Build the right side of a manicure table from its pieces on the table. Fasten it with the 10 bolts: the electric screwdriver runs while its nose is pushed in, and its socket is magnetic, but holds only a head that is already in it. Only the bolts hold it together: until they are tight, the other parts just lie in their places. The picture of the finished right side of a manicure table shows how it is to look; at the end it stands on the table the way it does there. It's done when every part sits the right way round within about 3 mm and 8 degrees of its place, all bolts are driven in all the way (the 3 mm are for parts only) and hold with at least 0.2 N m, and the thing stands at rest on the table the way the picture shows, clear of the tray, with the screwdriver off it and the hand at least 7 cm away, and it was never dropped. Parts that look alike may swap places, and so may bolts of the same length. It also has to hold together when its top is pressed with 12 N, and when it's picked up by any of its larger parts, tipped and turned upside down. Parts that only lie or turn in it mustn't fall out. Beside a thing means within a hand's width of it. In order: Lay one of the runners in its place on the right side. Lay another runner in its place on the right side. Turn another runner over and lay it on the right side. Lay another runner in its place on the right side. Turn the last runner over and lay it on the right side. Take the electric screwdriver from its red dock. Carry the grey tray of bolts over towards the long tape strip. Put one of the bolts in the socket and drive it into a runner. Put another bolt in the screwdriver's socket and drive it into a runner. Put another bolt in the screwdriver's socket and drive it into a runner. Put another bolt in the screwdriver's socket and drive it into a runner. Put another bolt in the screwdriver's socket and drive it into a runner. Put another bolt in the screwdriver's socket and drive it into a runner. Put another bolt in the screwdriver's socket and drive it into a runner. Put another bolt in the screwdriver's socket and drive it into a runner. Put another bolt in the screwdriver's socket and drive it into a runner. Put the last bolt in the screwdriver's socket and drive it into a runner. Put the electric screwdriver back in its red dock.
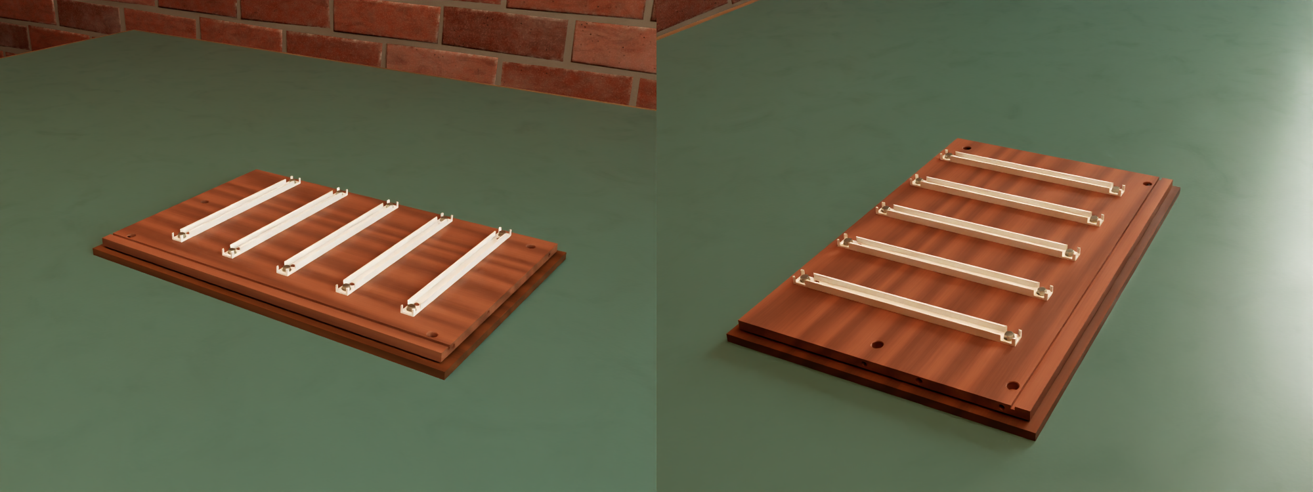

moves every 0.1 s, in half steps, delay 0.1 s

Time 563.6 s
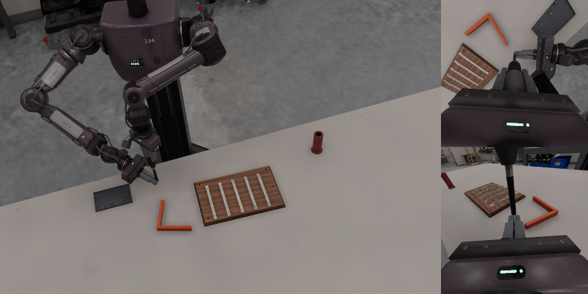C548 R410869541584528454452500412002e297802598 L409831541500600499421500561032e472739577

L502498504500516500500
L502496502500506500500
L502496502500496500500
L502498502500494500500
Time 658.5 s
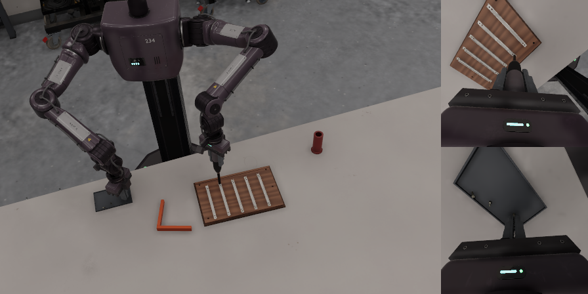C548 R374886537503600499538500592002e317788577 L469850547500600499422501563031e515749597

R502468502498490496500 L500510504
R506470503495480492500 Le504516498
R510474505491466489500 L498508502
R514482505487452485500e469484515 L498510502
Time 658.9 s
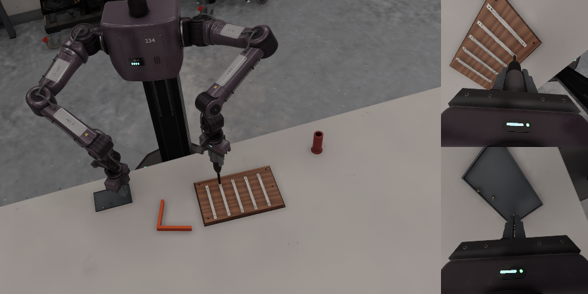C548 R375880538506600498531501595002e314785578 L469851547500600499422501563031e516750597

R519490507481444484500 Le504516498
R522492504476438482500
R523494506474438482500
R523492506473438484500
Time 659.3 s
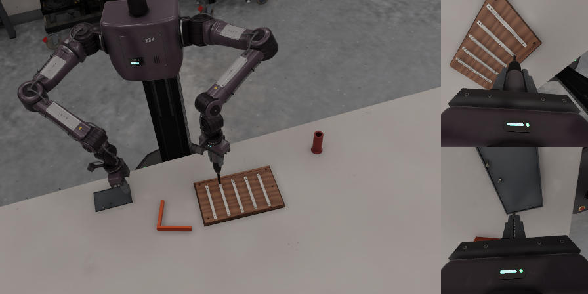C548 R379877538520597489490513599002e306783582 L469851547500600499422501562031e516752597

R521492506469440486500
R521492506465440487500e472494522
R523492508461442489500
R523492508459444491500
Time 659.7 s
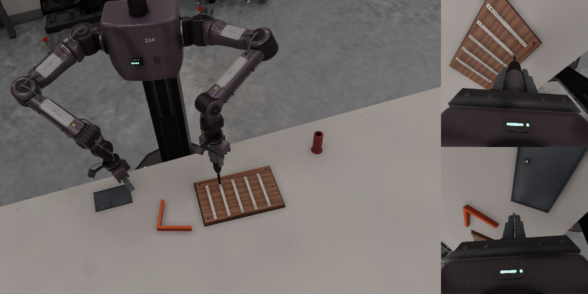C548 R384876540538590480450538578002e298782587 L469851547500600499422501562031e516752597

R521492506457444491500
R521492506455446494500
R521492508454448496500
R521490506450450496500
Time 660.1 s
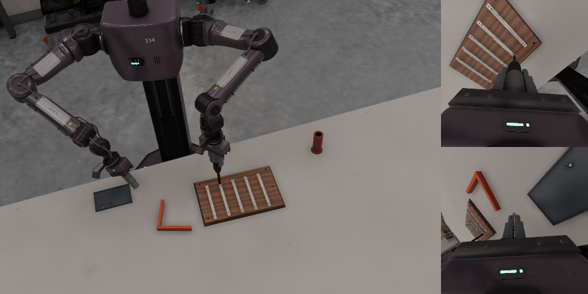C548 R389874541553580471428560534002e293783593 L469851547500600499422501562031e516752597

R521490506448454496500e493504511
R521490508446456498500
R521490508444458501500
R519490509442460501500
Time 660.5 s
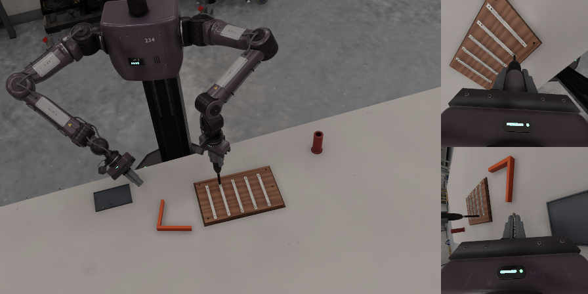C548 R394871542566565464426565481002e291784596 L469851547500600499422501562031e516752597

R517488507440462501500
R519488509438466501500
R521490508436470503500
R521490506436472503500e517520489
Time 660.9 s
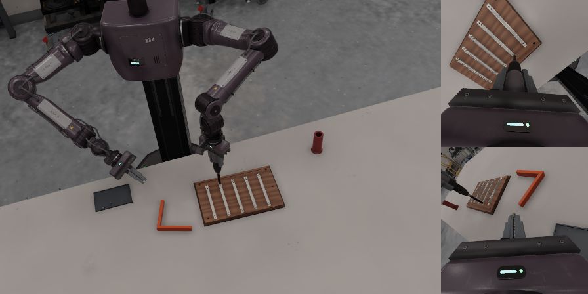C548 R398869544577548458438544435002e291787597 L469851547500600499421501562031e516752597

R524494502444478505500
R530496496452484504500
R532500493468490503500e521534492
R531502491482494501500
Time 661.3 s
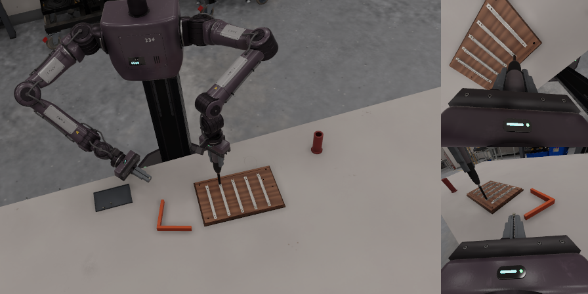C548 R403868544583532455450508414002e296792594 L469851547500600499422501562031e516752597

R527502490490498501500
R519502490
R510502495
hold
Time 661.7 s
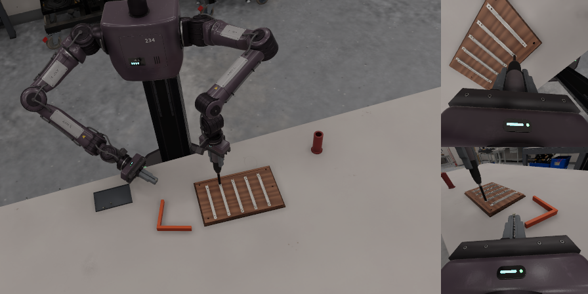C548 R409869542584528454452500412002e300797592 L469851547500600499422501562031e516752597

hold
hold
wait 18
L500504502
L496502502500500500500
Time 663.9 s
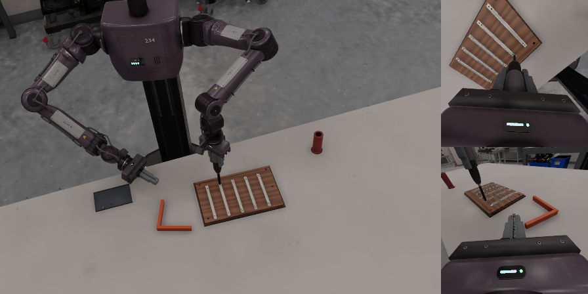C548 R409869542584528454452500412002e300797592 L469851547500600499422501562031e516752597

L492500503500500494500
L484500503499500488500
L478502502501500484500
L472504500502500480500
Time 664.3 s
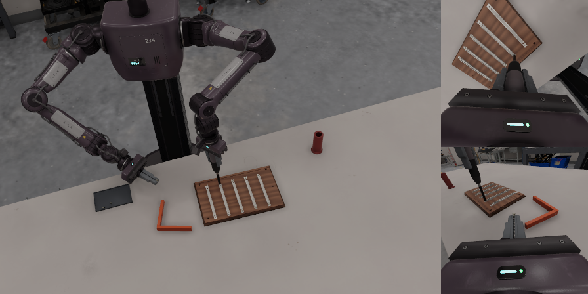C548 R410869541584528454452500412002e300797592 L467851547507600499422506562031e513751594

L468504499502500478500e425490444
L468508499502500476500e413486445
L468510499502500476500e406486452
L470510498502502478500e404486460
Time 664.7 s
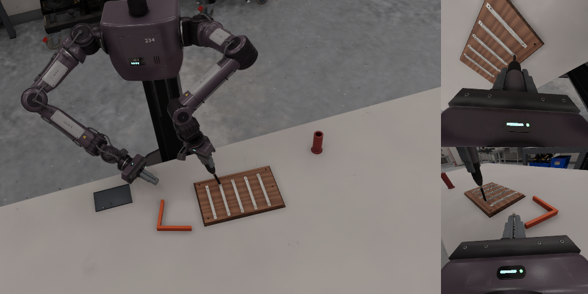C548 R410869541584528454452500412002e300797592 L460852546527596502424520562031e497748582

L474508500502502480500e409488469
L478502502501500486500e428492482
L484494501499500490500e449490492
L482476501500500500500e474478502
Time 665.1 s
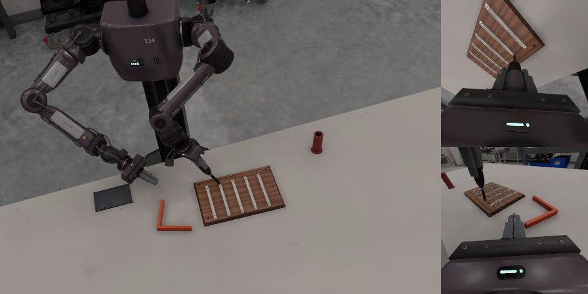C548 R409869541584528454452500412002e300797592 L455853546541591503429530563031e477745576

L478460502499500510500
R502498504 L468446499497500518500e522466518
L454436496496500526500
L441428495497500534500
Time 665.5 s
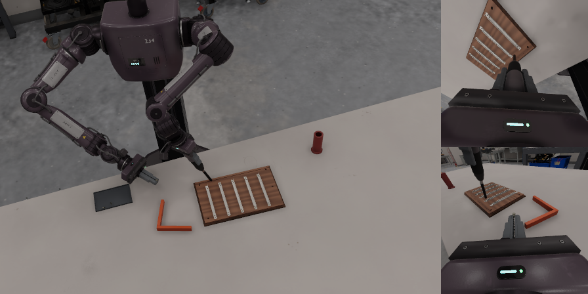C548 R409869542584528454452500412002e300797592 L448843545532595502426523563031e477739578

L435424495497500536500
L431432496497500532500e526482518
L425444494498500526500
L417462493497500518500
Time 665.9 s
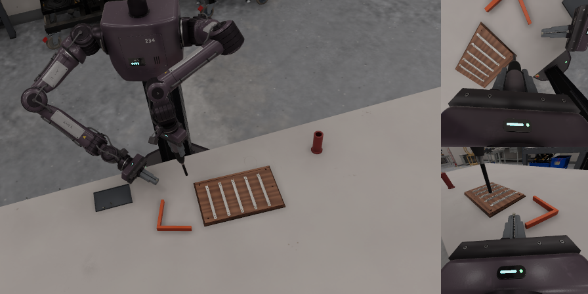C548 R410869542584528454452500412002e300797592 L434828544507600500422506563031e486733584

L413478493499500512500e453500484
L419492493
L429500492
L450506496
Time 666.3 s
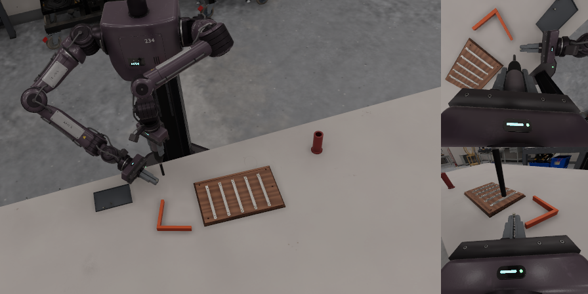C548 R409869541584528454452500412002e300797592 L415825541499600500422500563031e478733581

L472510500
L490510503
L500506504
L504504504
